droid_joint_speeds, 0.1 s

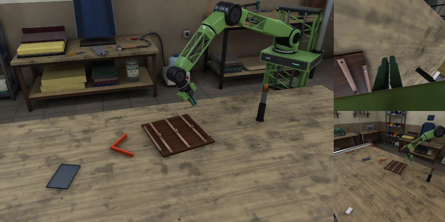R joints 13 66 68 11 75 -102, 947 -155 60, -42 28 -86, -89 4 45, 6. Torso joints 700. Base. Camera 2155 711 874, -64 -58 -50, -67 74 -1

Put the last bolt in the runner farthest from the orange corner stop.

[-0.01, 0.03, -0.14, -0.09, -0.20, -1.20, 1.00, 0.000, 0.000, 0.000, 0.00]
